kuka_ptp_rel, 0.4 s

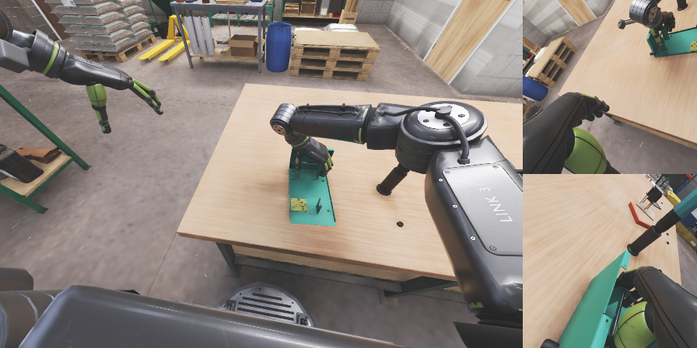R joints 95 4 -114 68 84 -102 147, 537 -90 813, 0 -1 -100, 8 -100 1, 64, tips 15 8 125, 21 87 126, 4 87 125, -12 81 122, -27 83 109. L joints 99 81 -71 102 108 -81 -16, 425 372 1033, 0 0 -100, -77 64 -1, 96, tips 15 12 123, 21 -106 124, 4 -106 125, -13 -107 122, -28 -101 104. Torso joints 320. Base. Head 9 50. Camera 98 15 1284, 63 9 -77, 15 -99 0

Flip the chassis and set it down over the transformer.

R: PTP_REL {A1 0.78, A2 0.23, A3 0.54, A4 0.55, A5 0.32, A6 -0.79, A7 -0.05}
R: GRIP(42.0)
R: SET_thumb({thumb_x 0.4, thumb_y 2.3, thumb_z -1.1})
R: SET_index({index_x 0.5, index_y -4.9, index_z -2.0})
R: SET_middle({middle_x -0.2, middle_y -3.7, middle_z -0.1})
R: SET_ring({ring_x 0.0, ring_y -4.7, ring_z 0.0})
R: SET_little({little_x -0.9, little_y -4.0, little_z 0.0})
L: PTP_REL {A1 0.00, A2 0.11, A3 0.01, A4 0.05, A5 0.06, A6 0.01, A7 -0.05}
